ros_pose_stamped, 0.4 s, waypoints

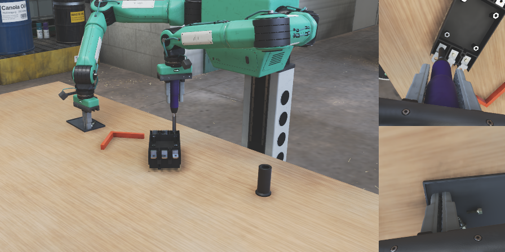R 560 -385 775, 0 0 -100, -2 -100 0, 3. L 468 8 958, 0 0 -100, 87 -50 0, 35. Camera 1588 1117 1479, -68 -63 -37, -68 73 1
right_pose: {position: {x: 0.5600, y: -0.3851, z: 0.7750}, orientation: {x: 1.000, y: -0.011, z: -0.001, w: 0.000}}
right_gripper: {position: 0.0033}
left_pose: {position: {x: 0.4677, y: 0.0083, z: 0.9579}, orientation: {x: -0.865, y: -0.501, z: -0.002, w: 0.001}}
left_gripper: {position: 0.0345}

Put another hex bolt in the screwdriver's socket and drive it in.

right_pose: {position: {x: 0.5601, y: -0.3860, z: 0.7816}, orientation: {x: 1.000, y: -0.012, z: -0.001, w: 0.000}}
right_gripper: {position: 0.0003}
left_pose: {position: {x: 0.4661, y: 0.0112, z: 0.9592}, orientation: {x: -0.865, y: -0.501, z: -0.002, w: 0.001}}
left_gripper: {position: 0.0004}
